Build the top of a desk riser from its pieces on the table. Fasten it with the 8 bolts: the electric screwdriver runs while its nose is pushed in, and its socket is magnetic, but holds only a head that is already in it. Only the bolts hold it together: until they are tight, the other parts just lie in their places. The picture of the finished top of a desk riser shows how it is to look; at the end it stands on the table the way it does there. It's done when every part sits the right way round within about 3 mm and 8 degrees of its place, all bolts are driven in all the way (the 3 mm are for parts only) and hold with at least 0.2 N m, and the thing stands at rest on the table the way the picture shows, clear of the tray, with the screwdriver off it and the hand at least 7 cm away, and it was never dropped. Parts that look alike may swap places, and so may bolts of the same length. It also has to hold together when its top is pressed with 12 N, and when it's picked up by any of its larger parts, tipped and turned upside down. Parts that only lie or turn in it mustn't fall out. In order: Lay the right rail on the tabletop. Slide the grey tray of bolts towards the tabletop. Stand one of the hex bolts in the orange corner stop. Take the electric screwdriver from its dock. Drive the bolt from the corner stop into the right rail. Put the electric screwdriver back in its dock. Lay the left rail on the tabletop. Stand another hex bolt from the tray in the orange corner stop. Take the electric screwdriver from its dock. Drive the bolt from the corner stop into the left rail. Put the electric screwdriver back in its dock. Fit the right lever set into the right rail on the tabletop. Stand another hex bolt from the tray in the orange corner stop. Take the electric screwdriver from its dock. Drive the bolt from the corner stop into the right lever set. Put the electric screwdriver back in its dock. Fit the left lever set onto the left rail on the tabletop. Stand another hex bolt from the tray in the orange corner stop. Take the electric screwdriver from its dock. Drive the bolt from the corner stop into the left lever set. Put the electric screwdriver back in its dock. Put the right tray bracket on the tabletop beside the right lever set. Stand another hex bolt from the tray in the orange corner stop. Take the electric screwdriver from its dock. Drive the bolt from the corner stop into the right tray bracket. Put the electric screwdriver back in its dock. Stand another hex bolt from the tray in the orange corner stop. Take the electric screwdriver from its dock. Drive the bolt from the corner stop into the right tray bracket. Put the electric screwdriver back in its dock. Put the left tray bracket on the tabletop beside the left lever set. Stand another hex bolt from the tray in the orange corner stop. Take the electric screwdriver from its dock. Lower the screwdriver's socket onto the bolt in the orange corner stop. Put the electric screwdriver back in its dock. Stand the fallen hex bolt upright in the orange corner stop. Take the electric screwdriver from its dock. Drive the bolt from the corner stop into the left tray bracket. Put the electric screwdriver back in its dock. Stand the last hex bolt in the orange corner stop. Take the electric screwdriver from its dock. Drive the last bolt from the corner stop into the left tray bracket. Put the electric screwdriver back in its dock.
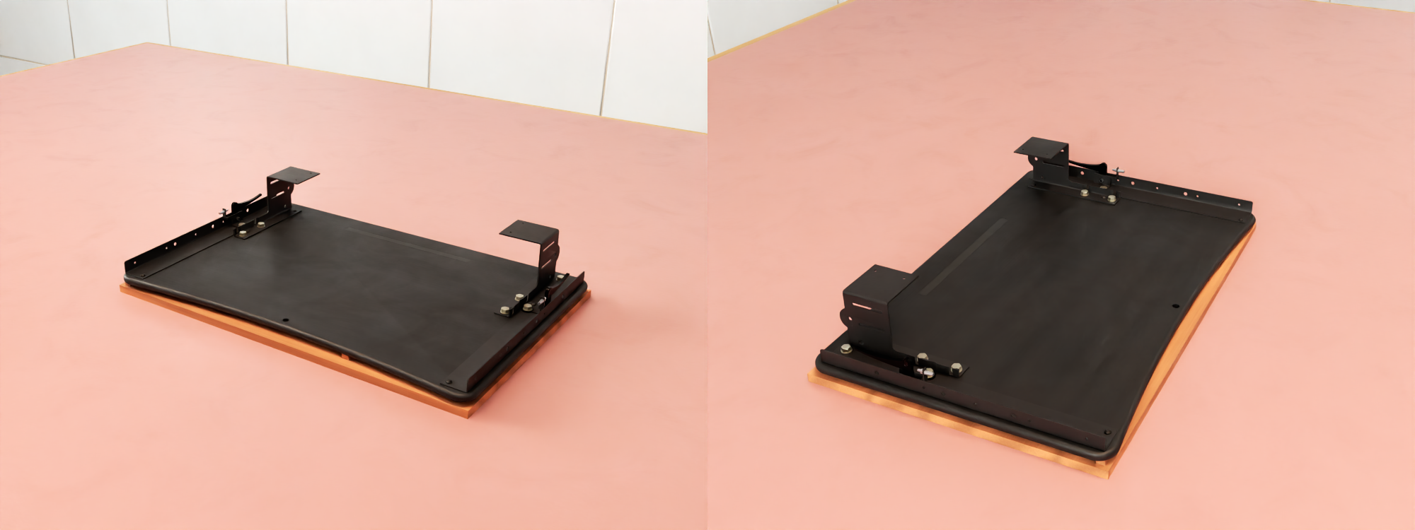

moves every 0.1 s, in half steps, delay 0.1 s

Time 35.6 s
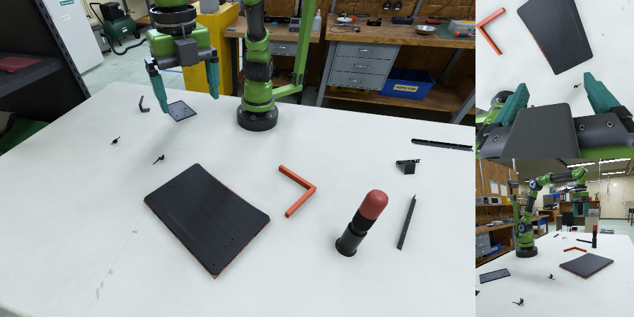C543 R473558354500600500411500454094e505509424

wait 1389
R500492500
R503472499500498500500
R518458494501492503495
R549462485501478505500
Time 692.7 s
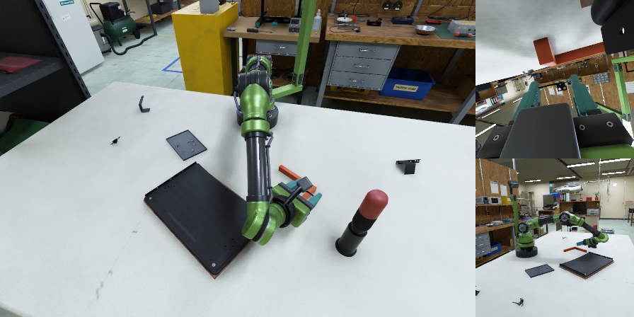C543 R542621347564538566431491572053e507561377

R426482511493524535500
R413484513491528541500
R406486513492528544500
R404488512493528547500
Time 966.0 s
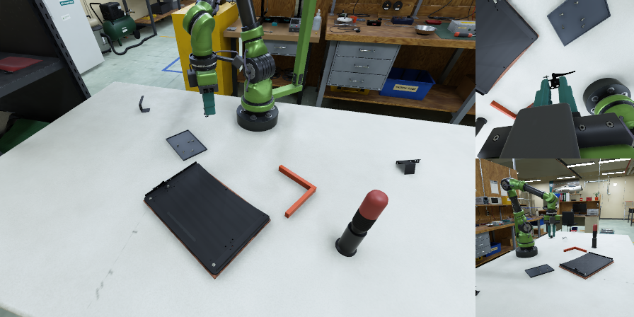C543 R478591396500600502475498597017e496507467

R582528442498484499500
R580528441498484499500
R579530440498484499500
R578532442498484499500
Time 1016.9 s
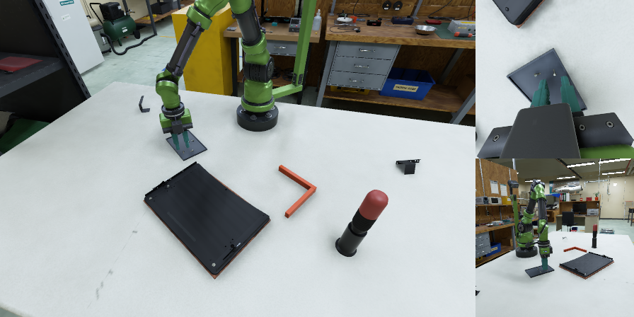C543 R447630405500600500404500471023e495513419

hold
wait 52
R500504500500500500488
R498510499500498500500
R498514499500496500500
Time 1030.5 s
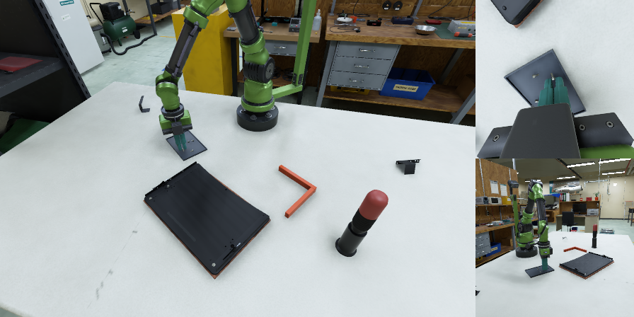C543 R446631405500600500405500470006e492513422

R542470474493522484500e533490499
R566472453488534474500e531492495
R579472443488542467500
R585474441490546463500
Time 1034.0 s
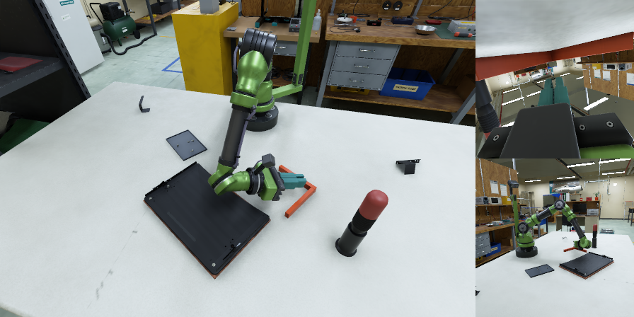C543 R541620354594527521478500598006e509543384

R522506506
R534512509
R534514509
R528516508
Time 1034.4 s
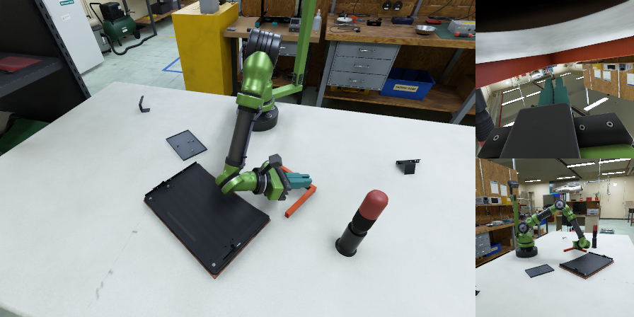C543 R546622355594527521478500598006e511543384

R517518503
R506518501
R500514500
R500508500
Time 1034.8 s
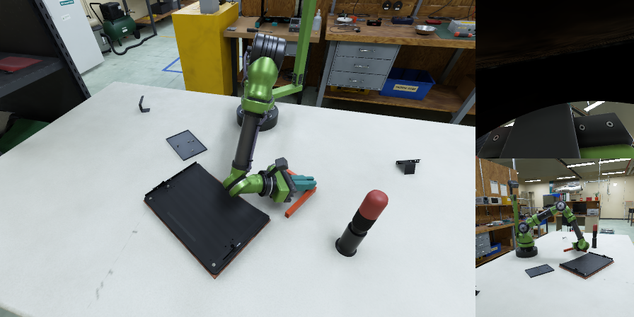C543 R549626356594527521478500598006e514545382

hold
hold
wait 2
Re482496503
R500502500
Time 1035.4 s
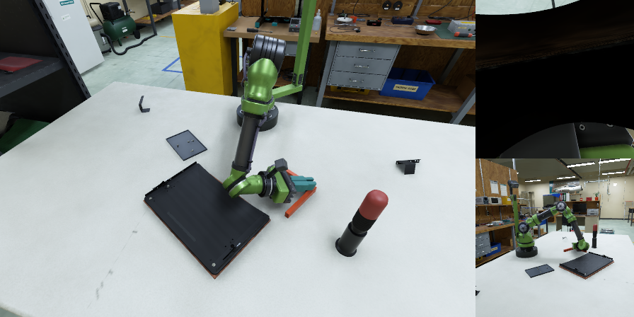C543 R549626356594526521478500598006e514546382

R500500500
R500498500
R503498499
R504498500
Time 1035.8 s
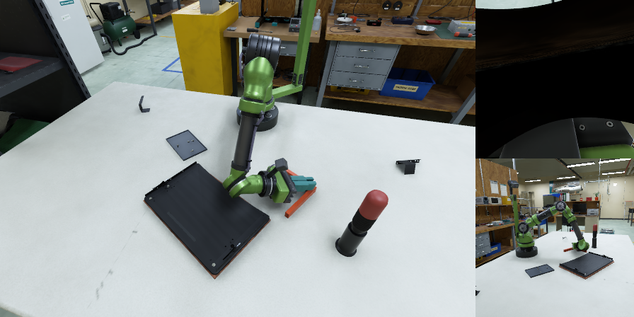C543 R549626356594527521478500598006e511545382

R506500501
R507500500
hold
R503502499
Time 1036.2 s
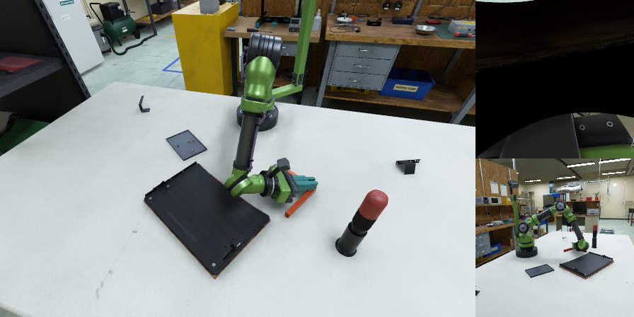C543 R550626356594527521478500598005e512545383

hold
hold
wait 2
Re485498502
R503500499498500499514
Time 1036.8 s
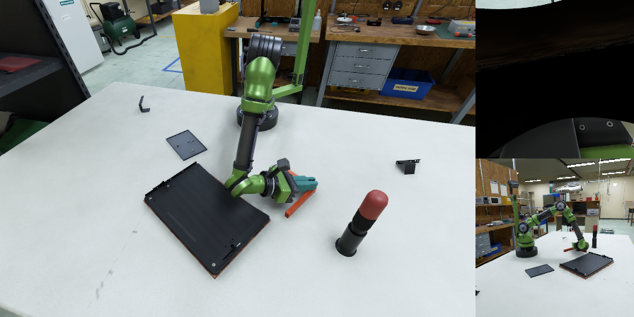C543 R550626356594527521478500598005e512545382

R501500498500500500509
R501500498500500500500
hold
hold
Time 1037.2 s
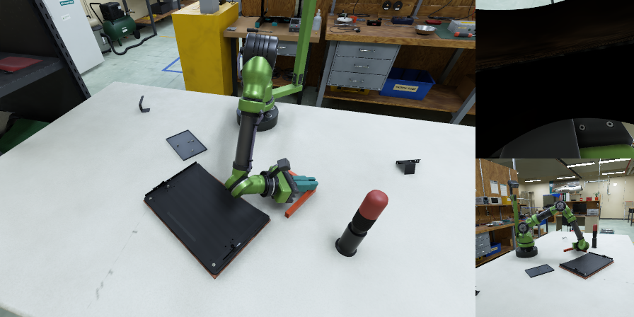C543 R550626356594527521478500597012e510545383

hold
hold
R497492501
R496484500500500500504
R485482498
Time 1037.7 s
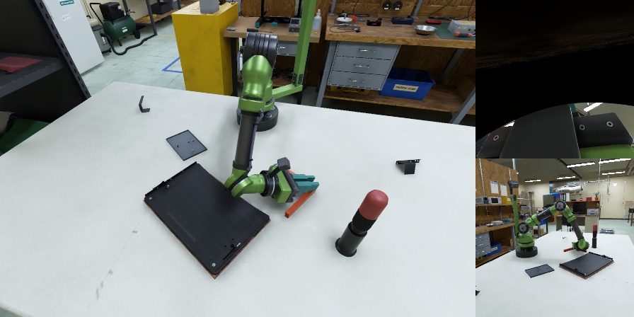C543 R550625356594527521478500598014e510544383

R471484494500500500507
R464484490
R463486492
R471488494
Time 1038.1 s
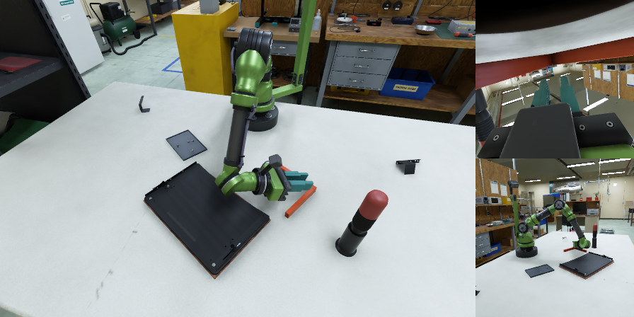C543 R544622355594527521478500598021e507543384

R479492496
R489496498
R496498500500500500505
hold
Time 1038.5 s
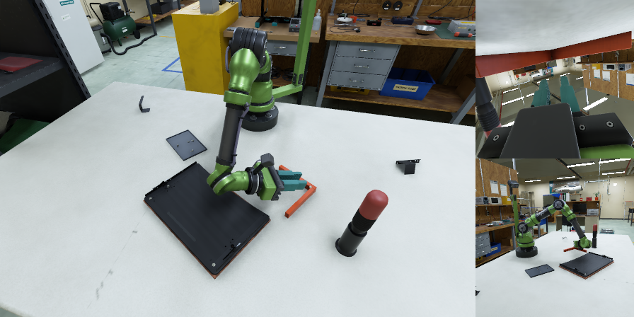C543 R540620354594527521478500598021e504542385

hold
hold
R500500500500500500505
R500500500500500500497
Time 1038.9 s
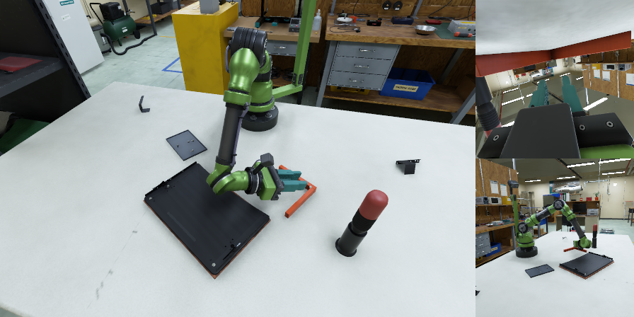C543 R540620354594527521478500598026e504542385

hold
hold
hold
hold
Re481500505
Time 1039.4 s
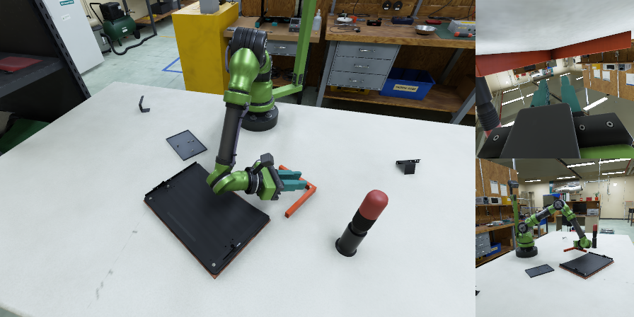C543 R540620354594527521478500598023e504542385

hold
hold
hold
hold
hold
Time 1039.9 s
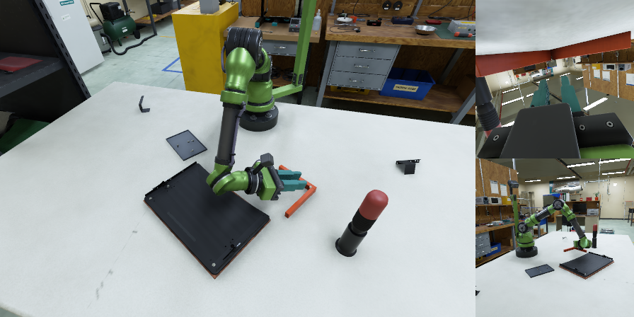C543 R540620354594527521478500598023e501542386

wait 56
R501498498500500500505
R503480495495498504500
R507458488488496509506
R511438478478494517500
R513422468471492525506
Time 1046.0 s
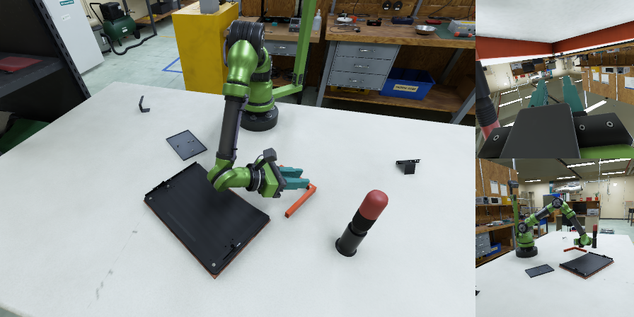C543 R541615353593531521476504597029e503538388

R517416461466490529500
R519416460462486531509
R521416461461484533500
R522418460460482534509
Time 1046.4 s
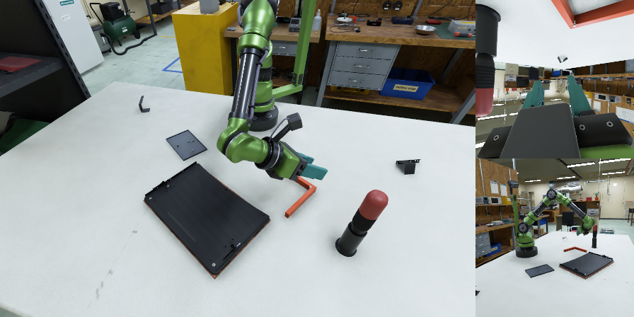C543 R544598345582554518466522591044e512524398

R524428456458480538500
R524440453459478541508
R523448451461474542500
R523456451462472543509
